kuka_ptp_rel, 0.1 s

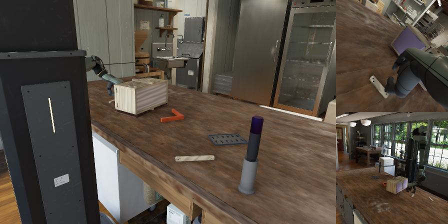R joints 48 32 60 -40 -89 88, 395 -545 36, -4 -6 -100, -71 -70 7, 15, tips 22 32 128, 23 80 130, 8 52 90, -13 48 80. Torso joints 654. Base. Camera -886 163 425, 70 -63 -32, -66 -75 2

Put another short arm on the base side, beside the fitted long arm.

PTP_REL {A1 -0.86, A2 -0.62, A3 0.79, A4 0.12, A5 -0.89, A6 4.54}
GRIP(14.8)
